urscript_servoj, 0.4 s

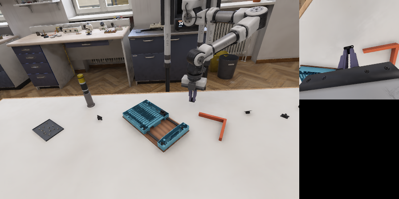R joints -49 93 107 114 94 73 140, 676 -48 71, 0 0 -100, 43 90 0, 7. Torso joints 671. Base. Camera 1367 -194 573, -81 -9 -58, -5 100 -8
servoj([-0.8587, 1.6239, 1.8649, 1.9983, 1.6467, 1.2821, 2.4392])
rq_move(238)
set_torso([0.671])
set_base([0.000, 0.000, 0.0000])

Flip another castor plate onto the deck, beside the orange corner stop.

servoj([-0.7097, 1.6064, 1.8156, 1.7437, 1.5742, 1.3256, 2.0138])
rq_move(255)
